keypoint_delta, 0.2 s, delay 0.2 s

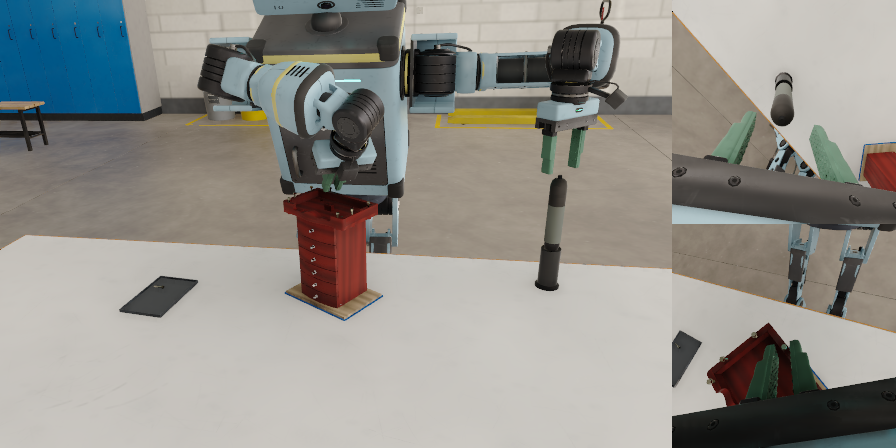R -21 350 1048, -25 77 58, 94 4 35, 15. L 418 313 1008, 0 100 0, -88 0 -48, 62. Base. Camera 575, -1 38 92, 100 4 0

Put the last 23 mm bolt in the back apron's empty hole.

R501479497499500500499500500 L500500500 B500500500
